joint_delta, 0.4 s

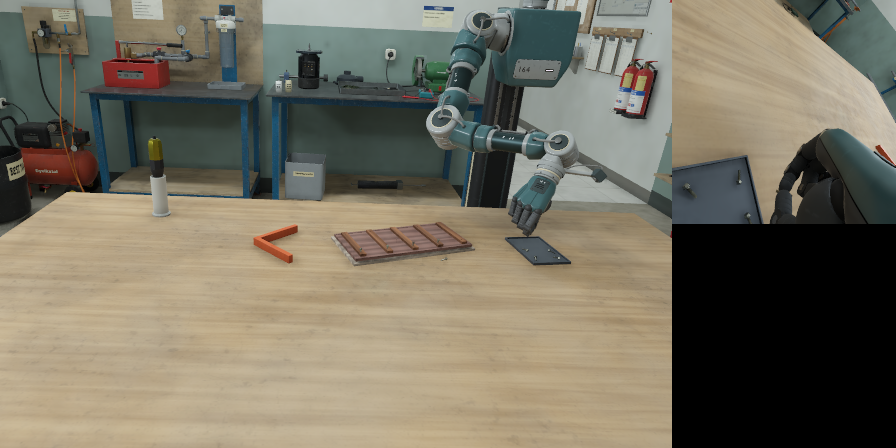R joints 39 20 -56 85 3 -96 80, 576 -117 53, -7 -12 -99, 79 -62 2, 0, tips 18 39 106, 19 52 108, 7 43 71, -10 41 63, -21 40 57. Torso joints 751. Base. Camera 1688 -604 527, -92 2 -38, 1 100 4

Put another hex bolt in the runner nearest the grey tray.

R521589439574536582289501t500501500i500498499m500500501r500500500l500500499 B500500500
